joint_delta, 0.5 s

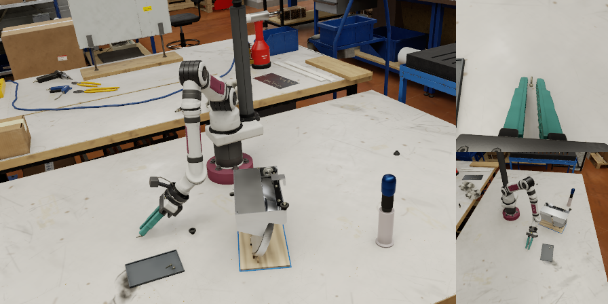R joints 36 50 118 -114 52 -29, 223 -370 26, -20 -71 -67, -97 26 0, 13. Camera 1382 -471 818, -85 29 -45, 37 92 -10

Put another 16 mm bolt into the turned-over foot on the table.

R512523486477500515500
